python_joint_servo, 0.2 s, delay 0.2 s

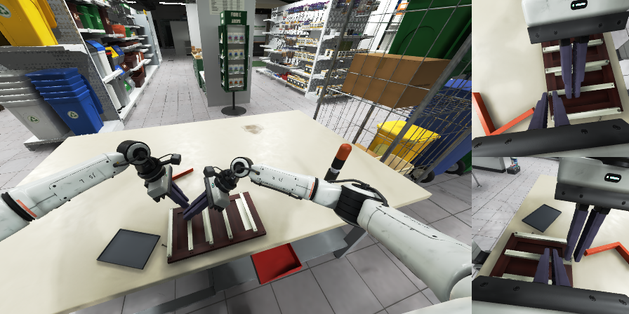R joints 55 26 -67 82 -85 56 -52, 495 51 38, -1 75 -66, 100 1 0, 7. L joints 76 24 -83 72 -90 74 -44, 548 60 40, 0 -32 -95, -100 -1 0, 12. Torso joints 309. Base. Head -16 38. Camera 152 -24 531, 76 -22 -61, -27 -96 0
right.servo_j([0.960, 0.452, -1.173, 1.432, -1.484, 0.979, -0.912])
right.gripper.move(0.007)
left.servo_j([1.320, 0.422, -1.443, 1.265, -1.576, 1.290, -0.767])
left.gripper.move(0.012)
torso.move(0.309)
base.move(0.000, 0.000, 0.000)
head.move(-0.278, 0.662)

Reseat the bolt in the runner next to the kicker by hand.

right.servo_j([0.959, 0.449, -1.181, 1.423, -1.490, 0.982, -0.911])
right.gripper.move(0.009)
left.servo_j([1.310, 0.417, -1.446, 1.254, -1.581, 1.280, -0.775])
head.move(-0.276, 0.662)
